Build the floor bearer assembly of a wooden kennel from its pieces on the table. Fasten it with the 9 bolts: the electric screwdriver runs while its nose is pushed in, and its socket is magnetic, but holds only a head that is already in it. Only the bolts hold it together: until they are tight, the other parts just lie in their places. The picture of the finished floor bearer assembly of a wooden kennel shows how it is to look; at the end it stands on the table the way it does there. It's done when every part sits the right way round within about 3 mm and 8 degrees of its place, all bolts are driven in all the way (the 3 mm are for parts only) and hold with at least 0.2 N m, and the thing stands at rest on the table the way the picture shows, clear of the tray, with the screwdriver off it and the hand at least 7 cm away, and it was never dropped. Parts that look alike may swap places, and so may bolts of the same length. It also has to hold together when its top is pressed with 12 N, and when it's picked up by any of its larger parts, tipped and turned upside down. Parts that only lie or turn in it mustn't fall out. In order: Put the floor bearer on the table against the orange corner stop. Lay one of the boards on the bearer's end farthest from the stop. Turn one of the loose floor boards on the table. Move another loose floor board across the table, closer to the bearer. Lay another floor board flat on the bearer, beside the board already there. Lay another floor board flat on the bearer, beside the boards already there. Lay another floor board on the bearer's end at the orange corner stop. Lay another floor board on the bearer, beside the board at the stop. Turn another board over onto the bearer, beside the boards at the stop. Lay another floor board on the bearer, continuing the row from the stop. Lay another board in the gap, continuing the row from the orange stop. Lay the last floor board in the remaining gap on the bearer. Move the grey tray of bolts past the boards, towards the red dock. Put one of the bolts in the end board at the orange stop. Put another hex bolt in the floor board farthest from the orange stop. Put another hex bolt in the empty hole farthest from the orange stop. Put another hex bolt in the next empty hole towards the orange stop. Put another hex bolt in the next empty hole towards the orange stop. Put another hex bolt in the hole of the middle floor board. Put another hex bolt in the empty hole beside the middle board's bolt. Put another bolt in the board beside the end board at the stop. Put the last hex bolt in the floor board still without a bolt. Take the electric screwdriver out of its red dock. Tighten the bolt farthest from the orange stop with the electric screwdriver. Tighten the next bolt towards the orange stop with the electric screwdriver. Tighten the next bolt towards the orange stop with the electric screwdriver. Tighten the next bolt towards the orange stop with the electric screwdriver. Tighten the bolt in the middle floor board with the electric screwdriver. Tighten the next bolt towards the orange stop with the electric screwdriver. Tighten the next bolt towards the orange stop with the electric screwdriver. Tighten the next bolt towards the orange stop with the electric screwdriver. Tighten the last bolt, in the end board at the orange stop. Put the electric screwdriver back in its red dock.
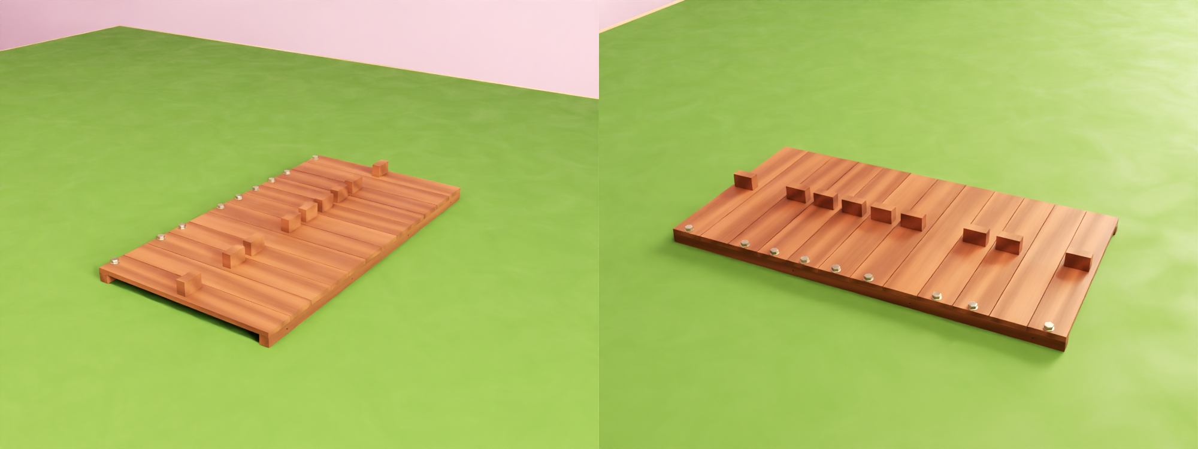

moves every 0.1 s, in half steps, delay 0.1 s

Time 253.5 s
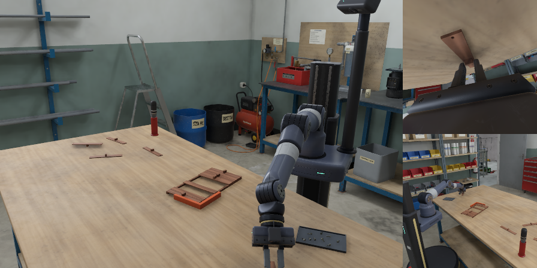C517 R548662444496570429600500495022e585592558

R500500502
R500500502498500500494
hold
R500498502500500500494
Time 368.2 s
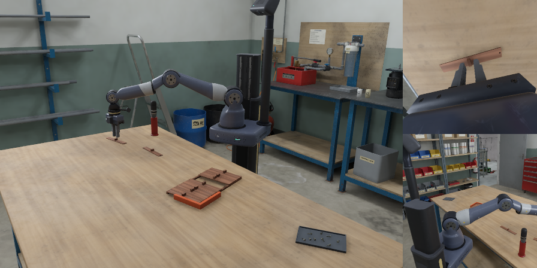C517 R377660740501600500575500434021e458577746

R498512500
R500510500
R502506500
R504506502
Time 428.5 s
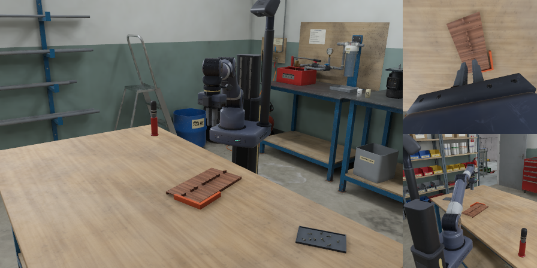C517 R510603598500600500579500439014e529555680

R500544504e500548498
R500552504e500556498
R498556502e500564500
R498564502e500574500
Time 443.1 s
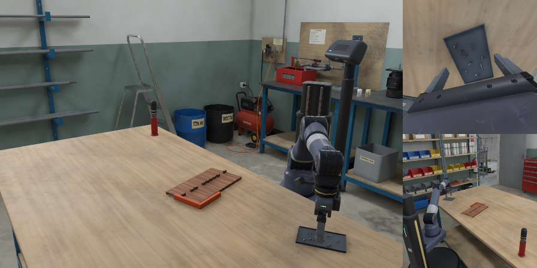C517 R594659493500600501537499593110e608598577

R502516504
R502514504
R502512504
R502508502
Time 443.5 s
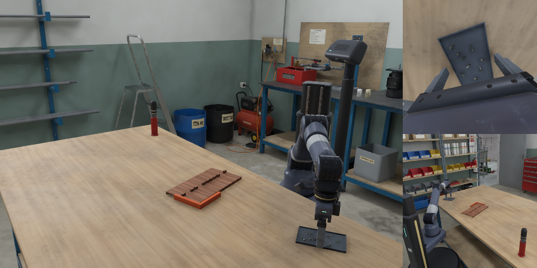C517 R595663494500600501536499593110e608597577

R502508502
R500504504
R500502502
R498500502
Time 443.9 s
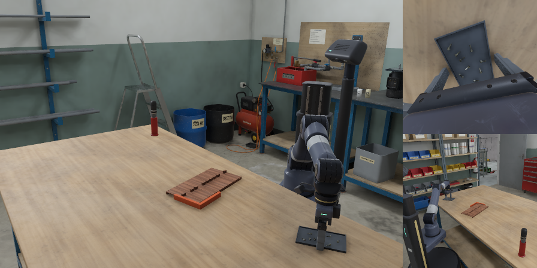C517 R595665494500600501536499593110e608597577

R498500502
hold
R500498502500500500460
R500498502500500500460
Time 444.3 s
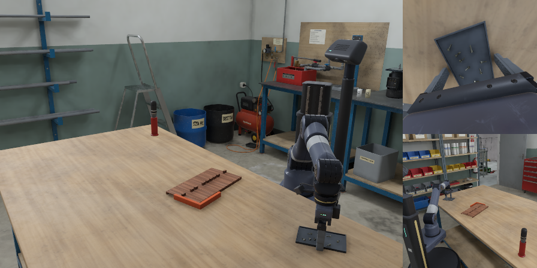C517 R595665494500600501536499593110e608597577

R500498502500500500460
R500498502500500500460
R498498500500500500490
R498498500500500500490
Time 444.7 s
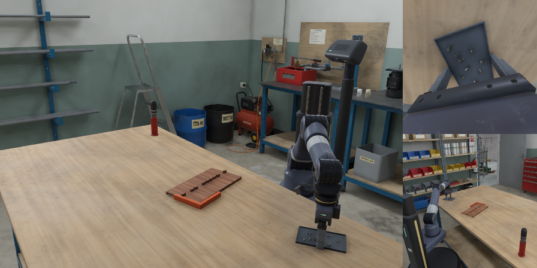C517 R595665494500600501536499593096e608597577

R498498500498500500490
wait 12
R500496502
R498486502
R498472502
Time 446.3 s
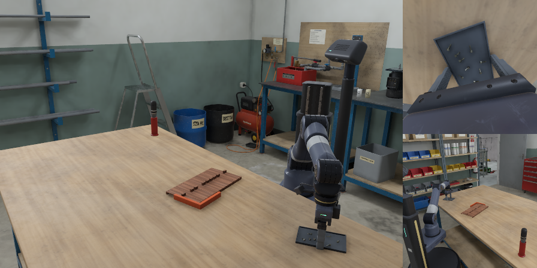C517 R595665494500600501536499593096e608597577

R498450502
R498432506500498500500
R491428515
R484430525
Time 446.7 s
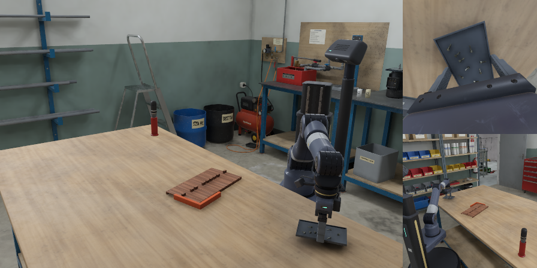C517 R595655494500600501535499594096e608595579

R477438542
R470450556
R462466563500498500500
R460478567
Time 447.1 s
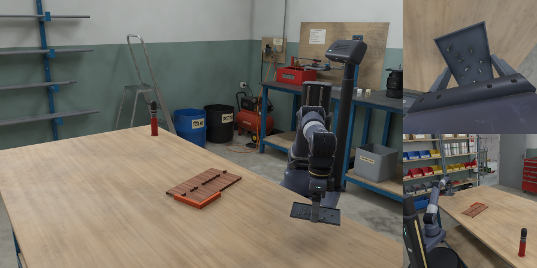C517 R589644504500600501535499594096e606586588

R460486567
R462488565500498500500
R460490565
R458492569
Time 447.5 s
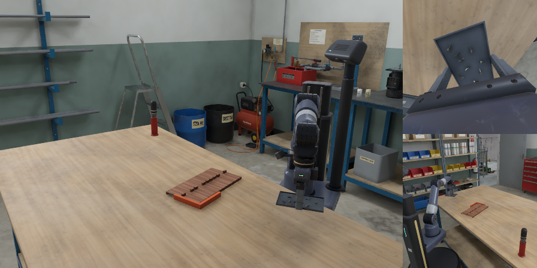C517 R580643518500600501533499594096e604578601

R460492567
R458492565500498500500
R458492567
R461494571500498500500
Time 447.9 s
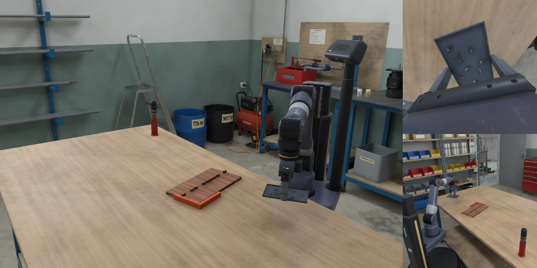C517 R571643532500600500532500595096e603572611

R462494571
R462494567
R460494565500498500500
R458494565
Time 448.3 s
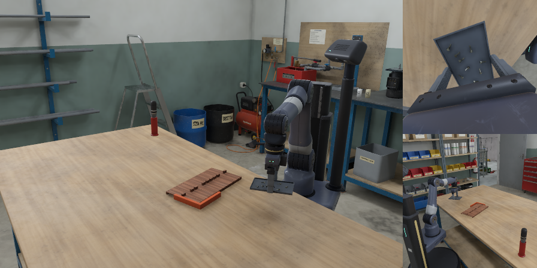C517 R562643547501600500531500595096e603569621

R458494567
R460492569500498500500
R462492567
R464490566500498502500
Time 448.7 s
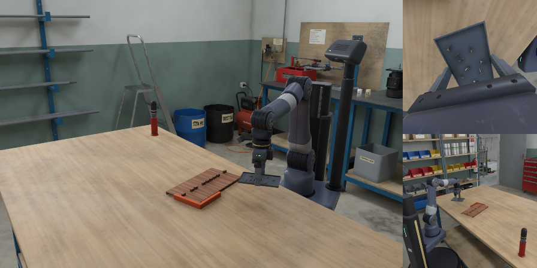C517 R553643562501600500530500596096e604567628

R464492566
R462494567502498500500
R460492565
R460490565
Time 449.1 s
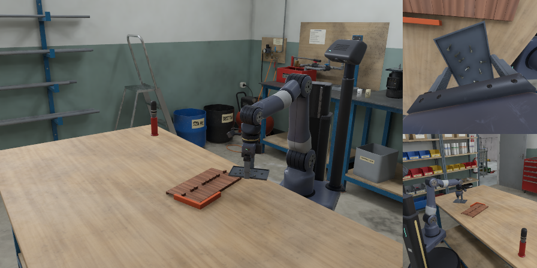C517 R545643576501600500528500596096e604566634

R460492567500498500500
R462496567
R460496567
R458496565500498502500
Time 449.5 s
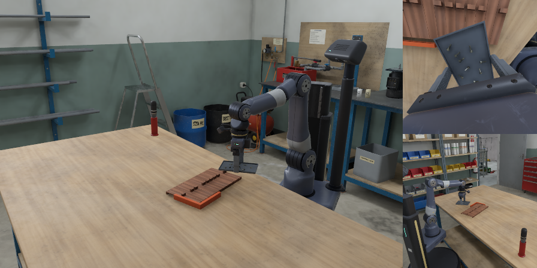C517 R536643590501600500527500596096e604565637

R458496567
R462496567
R462494565500498500500
R462494565
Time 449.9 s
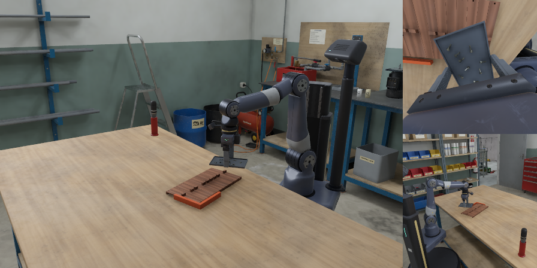C517 R527643605500600500526500597096e602566640

R460494565
R460492565502498500500
R458492567
R458494567
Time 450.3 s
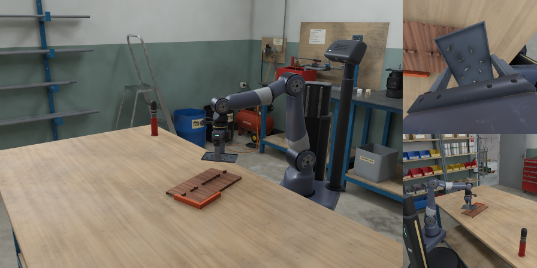C517 R518643619501600500524500597096e597567641

R458494565500498500500
R460492561
R460492561
R460492563
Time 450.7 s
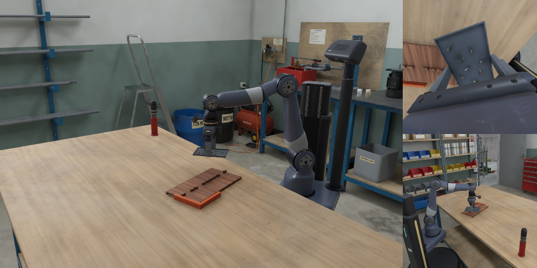C517 R509643633501600500523500597096e590569644

R462494565500498502500
R462496565
R462494565
R462492565500498500500
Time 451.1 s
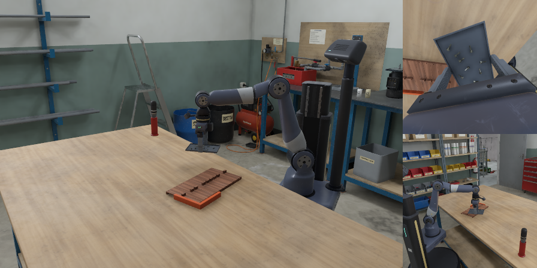C517 R500643648500600500522500598096e582571648

R462494567
R462496567
R462498567
R462500565502498500500
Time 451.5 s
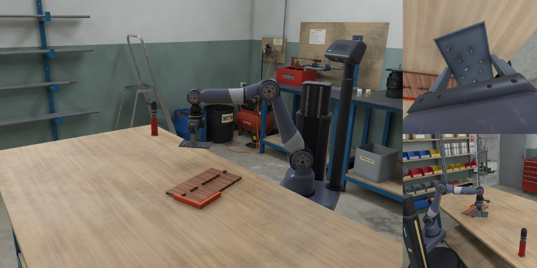C517 R491643662501600499521501598096e573576653

R462508565
R464518562
R469534552
R476546538500498502500
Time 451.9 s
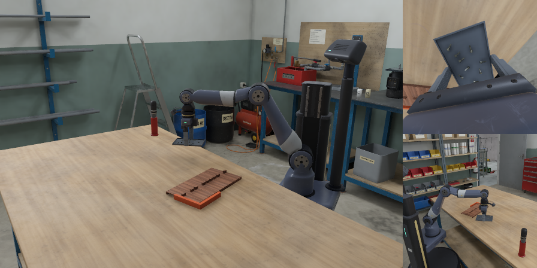C517 R483647676501600500520500598096e564583659

R489550519
R498542504
R502532498500500500500
R502522498
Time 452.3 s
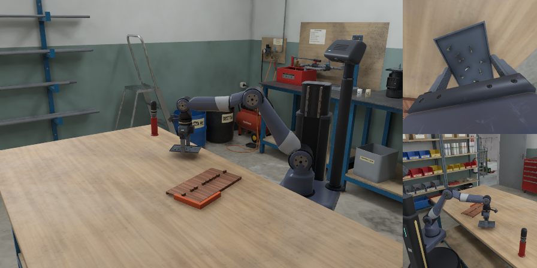C517 R480659680500600500519500598096e561586661

R502510498
hold
hold
hold
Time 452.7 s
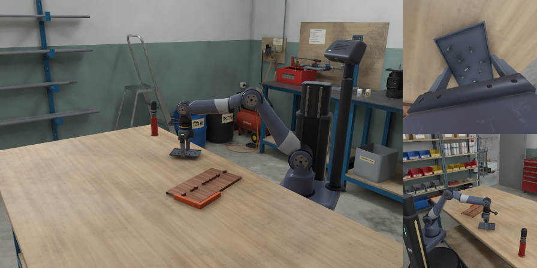C517 R480662680501600500519500598096e561586661

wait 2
R502494500
R502496500
R502500500
R502502498
R502500498
